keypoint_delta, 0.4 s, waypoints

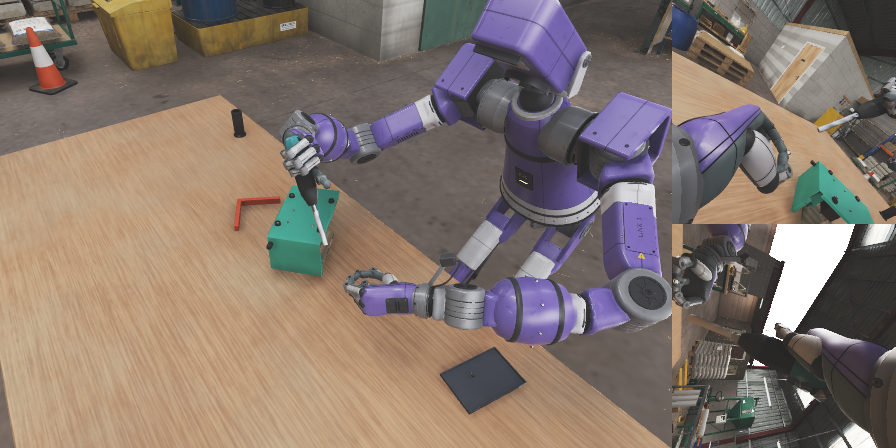R -98 466 680, -50 8 -86, 74 -48 -47, 0, tips 65 96 78, 21 32 78, 5 29 72, -11 24 54. L 38 654 610, -48 28 83, 87 1 50, 0, tips 17 -39 106, 19 -51 108, 7 -44 68, -10 -42 61. Base. Camera 845, 0 65 76, 100 0 0

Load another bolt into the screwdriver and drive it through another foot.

R500499500501501501501501501t499499501i501500492m501501494r500503497 L451502523490448506490448505t500498499i500501499m500500500r500500500
